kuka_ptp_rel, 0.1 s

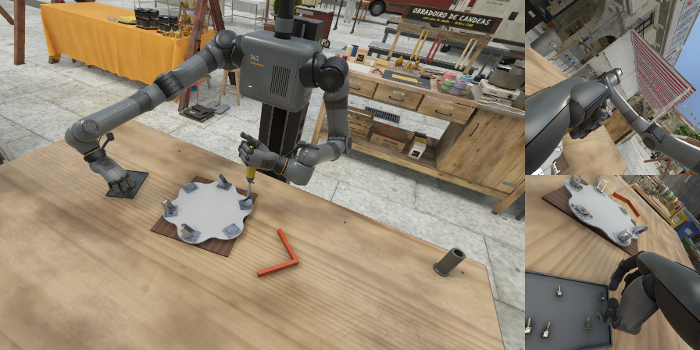R joints 50 34 -25 42 85 -85 -88, 647 -277 29, 0 2 -100, 3 100 2, 3, tips 17 33 108, 25 60 109, 6 44 75, -13 41 66. L joints -12 21 -2 126 114 -61 16, 403 56 245, -37 -92 14, -93 35 -15, 0, tips 70 -93 79, 24 -38 71, 6 -37 70, -13 -34 66. Torso joints 637. Camera 1036 404 690, -72 -30 -63, -46 88 11

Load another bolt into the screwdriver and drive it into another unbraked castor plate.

R: PTP_REL {A1 -0.03, A2 0.02, A3 0.00, A4 0.06, A5 0.00, A6 0.00, A7 0.03}
R: GRIP(2.2)
L: PTP_REL {A1 0.00, A2 0.07, A3 0.12, A4 0.11, A5 0.06, A6 0.00, A7 0.14}
